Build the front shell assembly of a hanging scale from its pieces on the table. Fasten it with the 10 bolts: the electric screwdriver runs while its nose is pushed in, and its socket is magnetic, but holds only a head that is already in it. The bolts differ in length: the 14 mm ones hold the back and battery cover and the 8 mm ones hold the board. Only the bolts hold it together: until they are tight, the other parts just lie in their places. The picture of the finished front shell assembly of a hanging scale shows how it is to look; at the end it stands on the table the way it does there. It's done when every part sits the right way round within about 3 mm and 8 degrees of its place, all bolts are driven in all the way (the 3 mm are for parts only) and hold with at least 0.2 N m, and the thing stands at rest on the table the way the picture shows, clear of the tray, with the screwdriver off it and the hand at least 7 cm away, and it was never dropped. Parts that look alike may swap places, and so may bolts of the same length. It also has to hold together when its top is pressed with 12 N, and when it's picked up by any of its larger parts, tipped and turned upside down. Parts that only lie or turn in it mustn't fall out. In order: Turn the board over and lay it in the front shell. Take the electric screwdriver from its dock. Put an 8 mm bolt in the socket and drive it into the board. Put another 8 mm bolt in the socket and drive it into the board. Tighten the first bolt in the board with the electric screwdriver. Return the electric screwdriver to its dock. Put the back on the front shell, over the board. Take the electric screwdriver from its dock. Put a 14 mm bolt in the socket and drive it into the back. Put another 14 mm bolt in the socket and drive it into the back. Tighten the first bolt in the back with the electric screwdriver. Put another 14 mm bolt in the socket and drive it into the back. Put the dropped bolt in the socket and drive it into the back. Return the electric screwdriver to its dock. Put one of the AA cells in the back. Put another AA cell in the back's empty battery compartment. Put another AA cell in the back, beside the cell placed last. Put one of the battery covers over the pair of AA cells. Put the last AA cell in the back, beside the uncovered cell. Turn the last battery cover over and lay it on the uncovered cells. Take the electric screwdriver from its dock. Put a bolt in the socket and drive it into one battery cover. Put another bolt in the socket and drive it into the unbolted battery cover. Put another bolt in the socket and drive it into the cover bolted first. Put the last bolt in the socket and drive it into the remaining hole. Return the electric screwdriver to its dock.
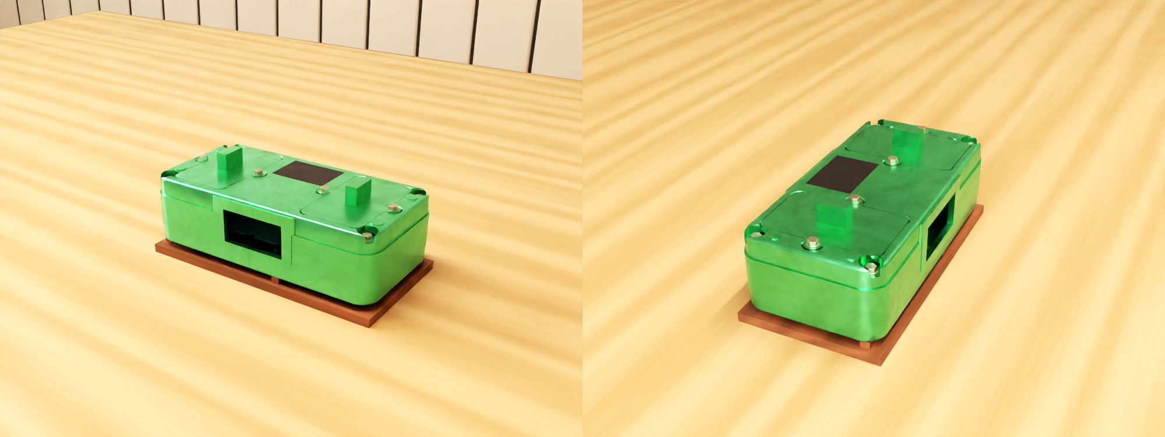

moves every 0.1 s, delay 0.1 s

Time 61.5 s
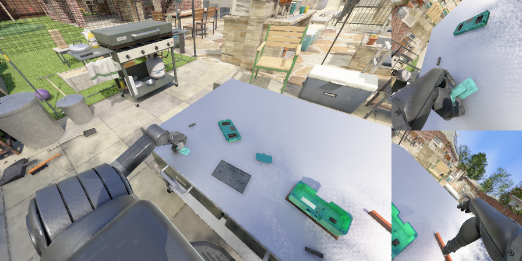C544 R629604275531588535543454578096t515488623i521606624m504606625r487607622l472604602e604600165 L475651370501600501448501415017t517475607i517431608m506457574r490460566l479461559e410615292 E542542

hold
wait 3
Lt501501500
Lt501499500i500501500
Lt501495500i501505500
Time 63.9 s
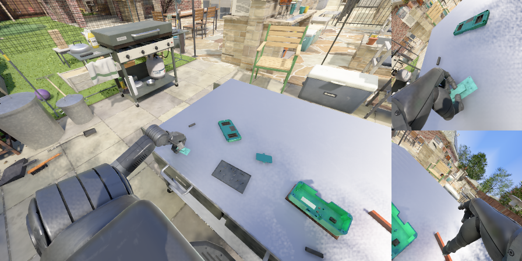C544 R629604275531588535543454578072t515488623i516605624m506544578r490540572l478537572e604600165 L475651370501600501448501415005t518468606i518440608m506457567r490460560l479460554e410615292 E542542

Rr500500499l500501497 Lr500499498
Lm500499498l500499499
Lr500499499l500499499
Lm500499499r499499499
Lr499498499
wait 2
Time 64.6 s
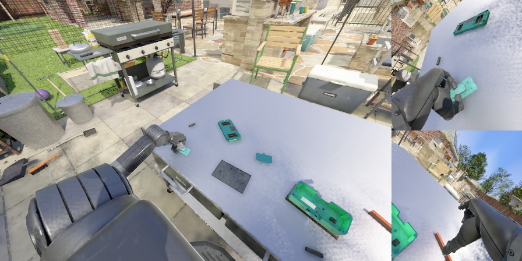C544 R629604275531588535543454578072t515488623i515606624m506544575r490540567l478539560e604600165 L475651370501600501448501415005t518468607i518440608m506455563r490458556l478458551e410615292 E542542

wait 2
Rt500503501i500497501
R500499501500499500500t500509502i500492502 L500494500
R499499502t500511501i500489501 L500486500
R499499502501498500500t500512500i500488499 L501474500
R498499503502497501500t500509497i500489493 L502466499499500499500
R498498504502496502500t500509492i500488486 L505461498498500498500
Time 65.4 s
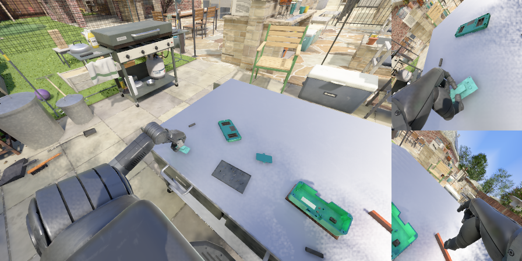C544 R629604275531588535542454578056t515498625i515595626m506544575r490540567l478539560e604600165 L474647370501600501448501415005t518468607i518440608m506455563r490457556l478458551e409614293 E542542

R496497506502495502500t500512485i500491487 L510458497496499497500
R495497507502494502500t500509486i500496492 L516454495493498496500
R494497508503493502500i500498496 L521450493490498494500
R493496509504492503500t499501500i500497498m500500499r500500499 L523448491488498493500
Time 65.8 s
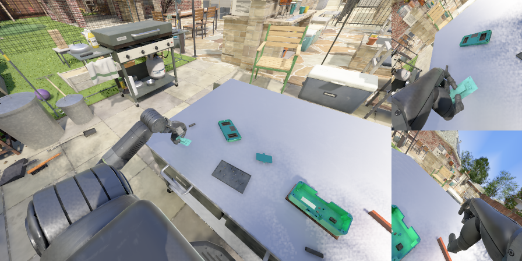C544 R627603277526588540537453580032t516514611i516580611m506544575r490540567l478539560e604599165 L478629368505600496449499414005t518468607i518440608m506455563r490457556l478458551e409610301 E542542

R492496510504491503500t500503502i501494498m500500497r500500497l501500498 L523448491488498492500
R491495512504490503500t500500499i500501499m500499500r499500500l501500500 L523447491488498492500
R490495513505489503500m500500501r500500501 L523447492488498492500
R490495513505488504500 L522448492488497493500e506466535
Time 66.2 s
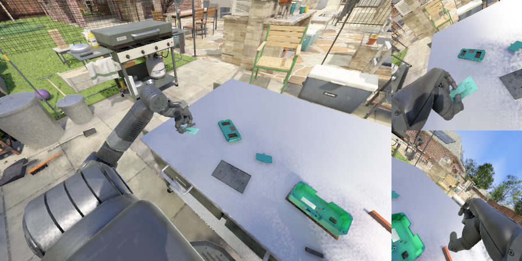C544 R623601281518586547529450581028t515516610i516576608m506543573r490540565l479539559e605597165 L488608364516597480451490413005t518468607i518440608m506455563r490457556l478458551e414603316 E542542

R490495512505488504500i500501500 L522450490488497492500e502461531
R490494512505488504500 L526453487486497491500e501459528
R490494512505488504500 L531462485482497490500e509470524
R490494512505488504500 L537477483478496490500
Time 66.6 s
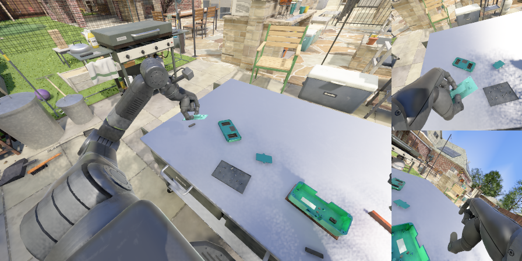C544 R619599287505584555519445582031t515515608i516579608m506544574r490540566l479539560e608595166 L497589360526590465453481414005t518468607i518440608m506455563r490457556l478458551e416589328 E542542

R490494512505489504500 L542492482475495490500
R490495513505489504500 L545502480473495490500
R490494513505489504500 L544503479474495490500
R490494513505488503500 L543502479474495490500
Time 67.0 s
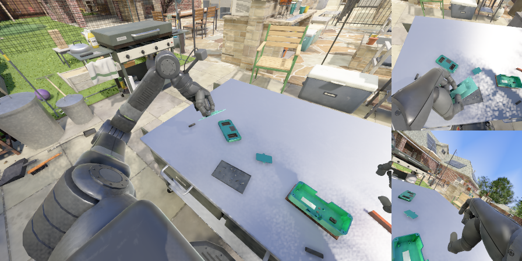C544 R614597292492580560509441580031t515515608i516579608m506544574r490540566l479539560e610593170 L513583351540570441455459421005t518468607i518440608m506455563r490457556l478458551e427589335 E542542

R489494513505488503500 L544501479474495490500i502509495
R489495513505488504500 L544502479473495491500
R490494513505489504500 L543504478474495493500
R490493513505489504500 L540504479473496496500
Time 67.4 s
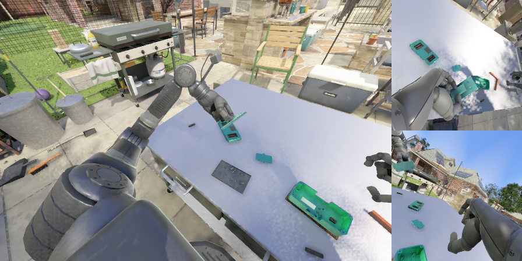C544 R610595297478575563499435576031t515515608i516579608m506544574r490540566l479539560e610596177 L531583343552539424453438437005t518468607i518440608m506455563r490457556l478458551e439598334 E542542

R490494513505489503500 L537503481473497499500
R489494513505488503500 L535502482472498501500
R489494513505488503500 L534502483473499503500e533515492
R489493513505488504500 L534503483472499503500
